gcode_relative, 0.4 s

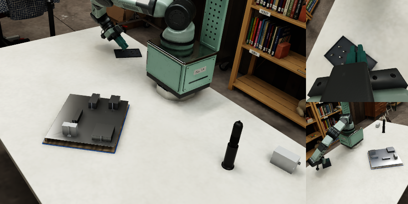R 10 -426 818, -29 73 -62, 93 38 1, 6. Camera 1040 1032 1687, -54 -62 -57, -78 62 7

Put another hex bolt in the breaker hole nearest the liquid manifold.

G91 G1 X79.7 Y30.1 Z6.0 A-7.4 B-3.4 C15.1 S3.5
